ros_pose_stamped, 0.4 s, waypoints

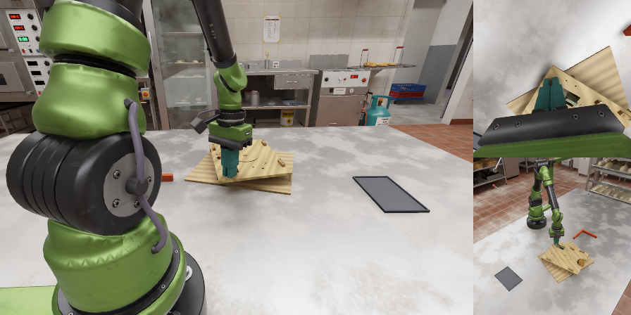R 309 -118 50, -4 3 -100, 61 79 0, 5. Camera -174 -122 314, 90 -2 -43, -3 -100 -1
pose: {position: {x: 0.3089, y: -0.1178, z: 0.0496}, orientation: {x: -0.325, y: -0.946, z: -0.010, w: 0.024}}
gripper: {position: 0.0050}

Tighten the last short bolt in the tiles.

pose: {position: {x: 0.3121, y: -0.1162, z: 0.0485}, orientation: {x: -0.466, y: -0.884, z: -0.013, w: 0.023}}
gripper: {position: 0.0063}
